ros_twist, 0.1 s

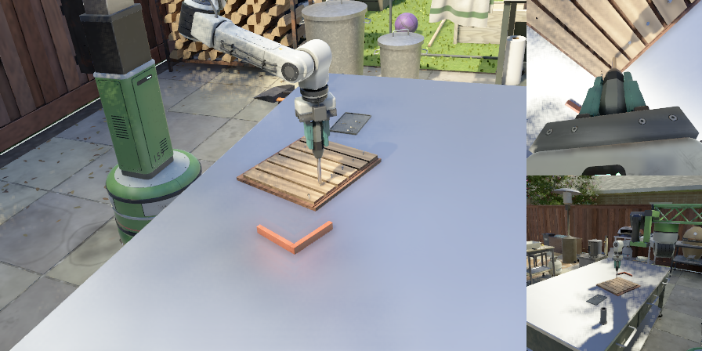R 830 -346 913, 0 0 -100, 79 62 0, 31. Base. Camera 1340 -1515 1559, -44 75 -50, 89 45 -10

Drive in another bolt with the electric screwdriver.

twist: {linear: {x: 0.000, y: 0.000, z: 0.000}, angular: {x: 0.00, y: 0.00, z: 0.00}}
gripper: {position: 0.000}
cmd_vel: {linear: {x: 0.000, y: 0.000}, angular: {z: 0.00}}
